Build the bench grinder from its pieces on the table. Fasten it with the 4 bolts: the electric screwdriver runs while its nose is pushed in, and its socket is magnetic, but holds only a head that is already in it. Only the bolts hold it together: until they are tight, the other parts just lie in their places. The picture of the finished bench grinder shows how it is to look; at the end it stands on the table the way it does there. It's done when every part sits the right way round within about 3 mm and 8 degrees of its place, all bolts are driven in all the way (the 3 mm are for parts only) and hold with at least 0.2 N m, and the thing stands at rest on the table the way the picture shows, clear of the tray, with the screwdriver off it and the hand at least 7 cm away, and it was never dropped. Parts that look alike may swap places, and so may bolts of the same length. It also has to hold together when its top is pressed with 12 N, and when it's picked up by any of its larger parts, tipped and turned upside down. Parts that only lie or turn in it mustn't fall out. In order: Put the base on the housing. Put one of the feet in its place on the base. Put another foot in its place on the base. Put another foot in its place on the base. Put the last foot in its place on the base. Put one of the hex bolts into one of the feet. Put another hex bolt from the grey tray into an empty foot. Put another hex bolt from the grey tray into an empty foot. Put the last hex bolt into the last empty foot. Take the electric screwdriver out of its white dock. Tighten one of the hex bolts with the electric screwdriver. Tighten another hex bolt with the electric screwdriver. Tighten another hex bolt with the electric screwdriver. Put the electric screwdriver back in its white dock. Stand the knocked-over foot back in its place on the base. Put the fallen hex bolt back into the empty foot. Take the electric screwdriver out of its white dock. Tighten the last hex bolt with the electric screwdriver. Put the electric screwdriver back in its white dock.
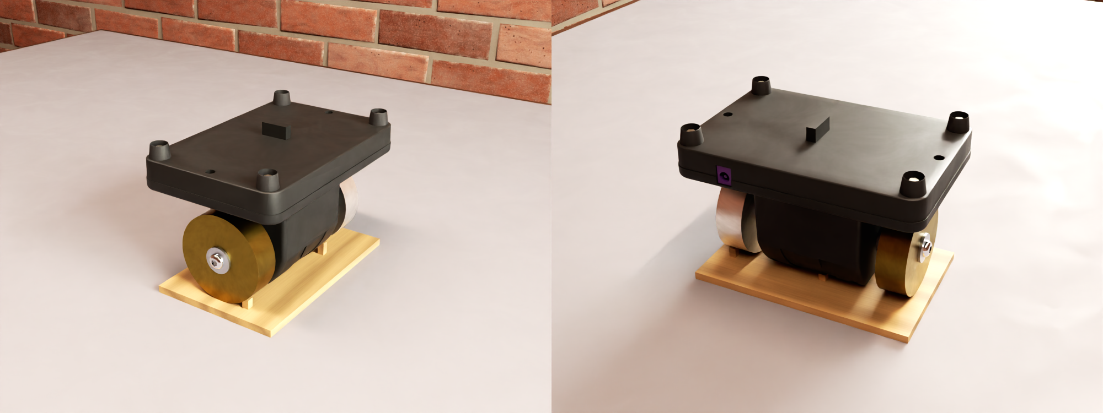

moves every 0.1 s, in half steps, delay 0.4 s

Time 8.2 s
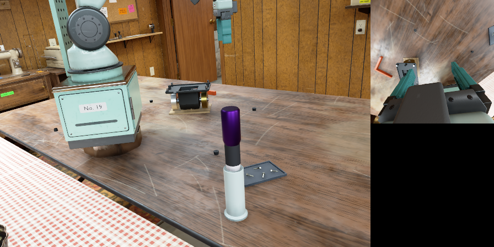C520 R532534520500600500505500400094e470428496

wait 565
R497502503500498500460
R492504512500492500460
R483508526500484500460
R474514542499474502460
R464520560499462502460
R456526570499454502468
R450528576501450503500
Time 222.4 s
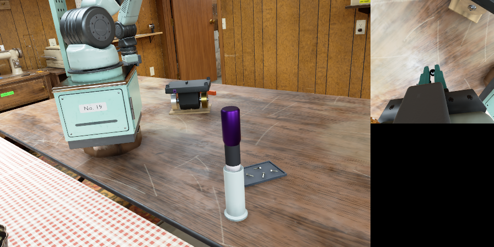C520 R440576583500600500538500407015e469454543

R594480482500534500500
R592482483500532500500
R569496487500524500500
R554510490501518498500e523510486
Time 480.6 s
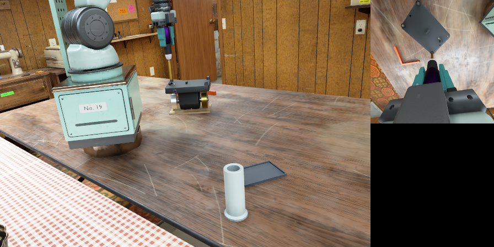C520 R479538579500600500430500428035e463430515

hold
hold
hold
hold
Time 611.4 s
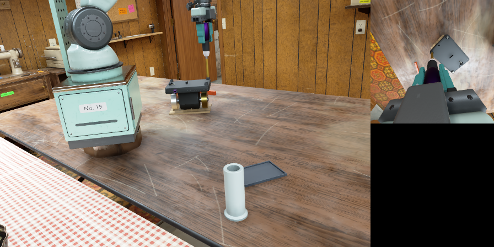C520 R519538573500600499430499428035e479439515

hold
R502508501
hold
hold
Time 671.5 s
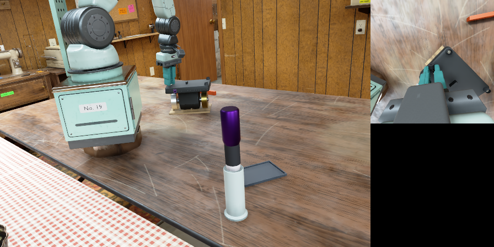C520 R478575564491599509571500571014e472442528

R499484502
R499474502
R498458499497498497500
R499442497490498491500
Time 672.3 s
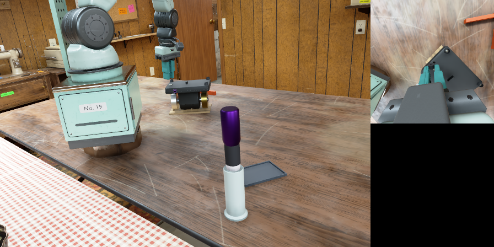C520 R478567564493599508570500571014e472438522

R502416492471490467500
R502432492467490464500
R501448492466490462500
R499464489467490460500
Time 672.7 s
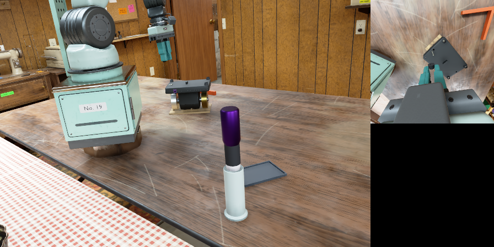C520 R478548562511599491566500575014e455429518

R499480489467490458500
R499490491468490456500
R498502493470490457500
R498512493470488457500e485544573
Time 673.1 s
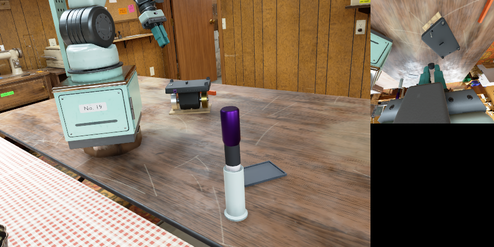C520 R478534560538588471560500580014e445426518

R498526493474488458500
R497542491476490458500
R495562490477492461500
R495576490478492464500
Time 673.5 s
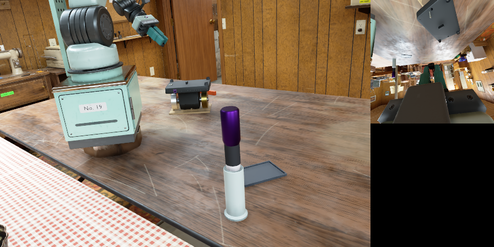C520 R478532558566562457554500584014e439432529

R496588492480490464500
R497592495481490467500
R500590494484494472500
R499578496490496480500
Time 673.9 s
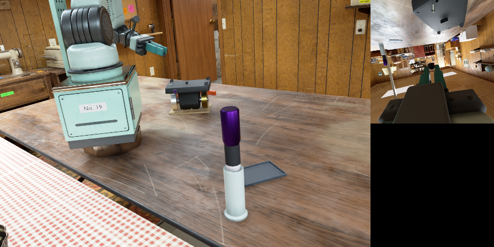C520 R477543556583531454548500588014e434447549

R499558497495496488500
R498534499
R500516500
hold
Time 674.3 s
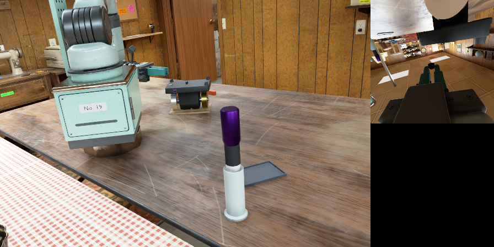C520 R477562555590504457543501590014e426476567

hold
hold
hold
hold
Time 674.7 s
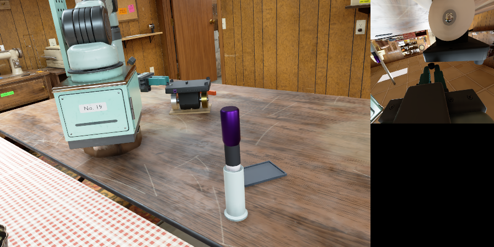C520 R477569555591500458542500591014e424488570

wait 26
R498502499
R498504499
R500504500
R500506500
R500506500
R500506500
R500506500
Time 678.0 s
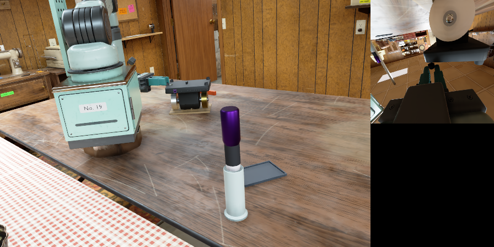C520 R477569555591501458542500591014e424488571

R500506500
R500504500500500500514
R500502500500500500511
hold
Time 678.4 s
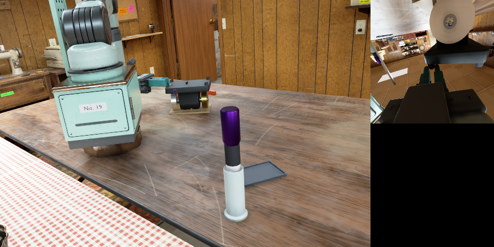C520 R477570555591501458542500591014e424489571

hold
hold
hold
hold
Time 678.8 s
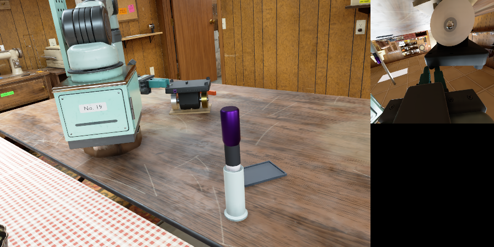C520 R477572555591500458542500591018e424490571

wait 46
R500498500
R500492500
R500482500500500500511
R500476500505506504500
R500474500511512510500
R502482501520520517500
R502494501526526523500
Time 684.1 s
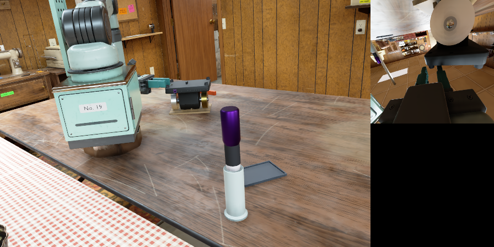C520 R477571555591501458542500591025e424489571

R501498503531530527500
R501498503531532527500
R504498501533532528500
R502500501533532528500
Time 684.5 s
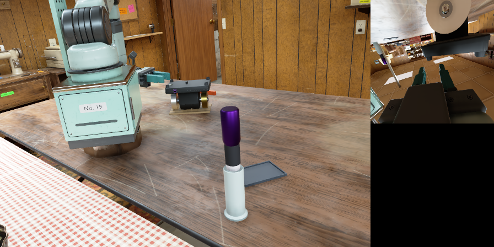C520 R477566555586511451550496587036e428480568

R502498501531532529500
R503498503531532529500
R503498503533532528500
R503498503534532526500
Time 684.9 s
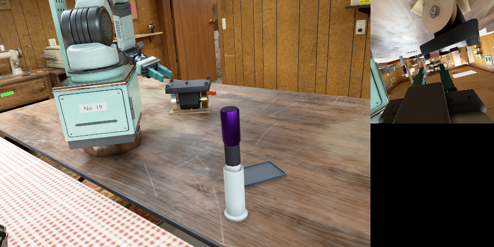C520 R477566555568540439570490571036e441466562

R503498503531534522500
R503498505528536517500
R503498503527540513500
R501498503527542509500
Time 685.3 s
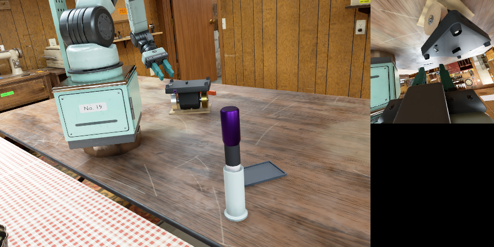C520 R478565555545564438585491552036e453455552

R503498503524544504500
R503498503521548500500
R504498501519548500500
R504496501519548500500
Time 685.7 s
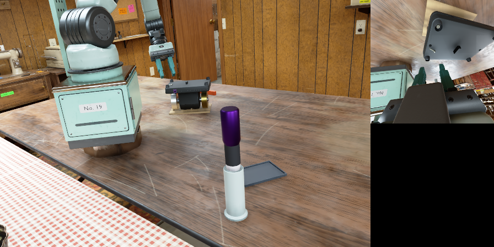C520 R478565556515584448597496523036e463448542

R503498503515548499500
R503498503513548500500
R503498503510550501500
R503498503506550502500
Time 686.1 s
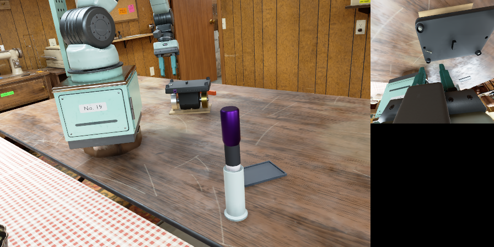C520 R479564557498592461599497487036e467444535

R503498503501552504500
R505498504498552508500
R503500503495550509500
R503500503495550509500
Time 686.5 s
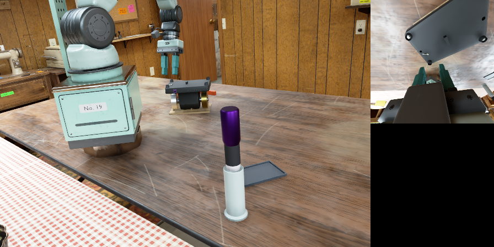C520 R480564558486595473587500451036e470442529

R501498503494550511500
R503496503494552513500
R503498505497548516500
R503498503498548518500
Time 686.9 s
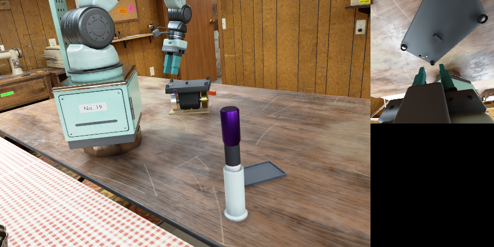C520 R480564558472594480562502422036e474443527

R503498503499548523500
R503498503503544524500
R503498503504544527500
R503498503505544529500
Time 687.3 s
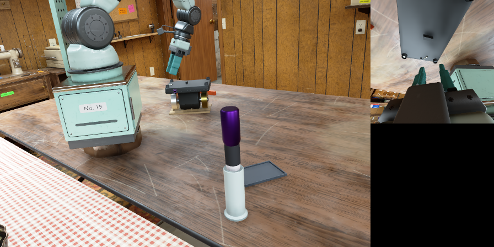C520 R481563559458590490528503404036e479444525

R503498503507544530500
R504500501508544528500
R504498501508546528500
R501498503507544530500
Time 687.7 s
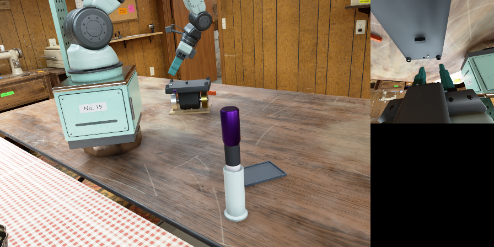C520 R482563560442581508493505400036e487448519

R498508506505534525500
R496518507503526516500
R493524508501514509500
R492524506
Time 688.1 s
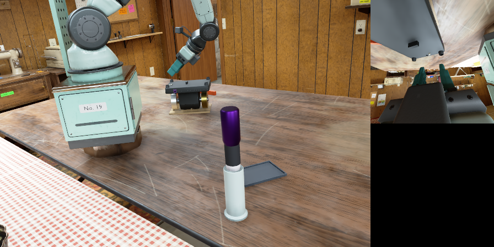C520 R482562560433566534459505409036e497452510

R492516504
hold
hold
hold
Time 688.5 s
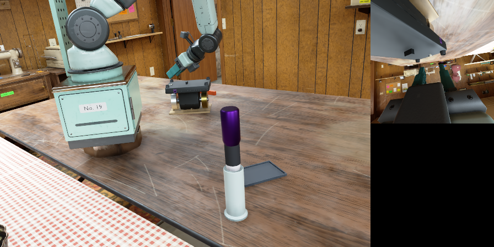C520 R481566562433556549441500419036e503458505

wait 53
R500500500500500500475
R500502500
R497504501
R497508503
R495510503
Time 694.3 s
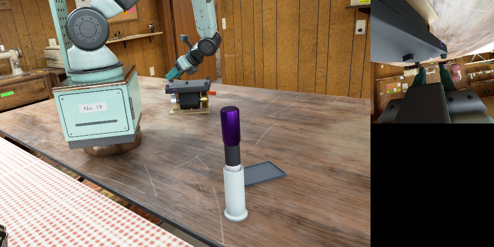C520 R480568562433556548442500419036e504460506

R494510504
R494512504
R495512503
R496512501
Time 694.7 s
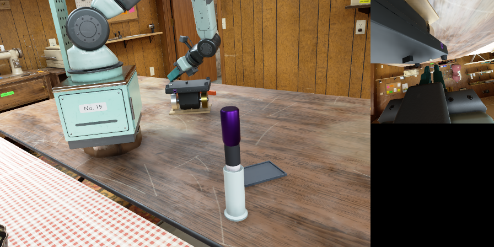C520 R480569563433556548442500419011e504460506

R497512501
R499510502
R500506500
R500504500
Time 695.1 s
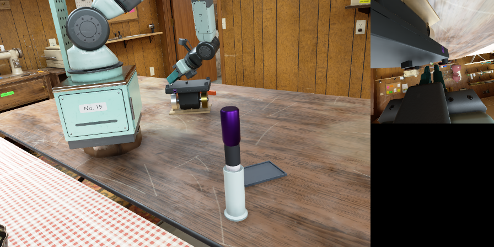C520 R479571563433556548442500419011e505463507

hold
hold
hold
hold
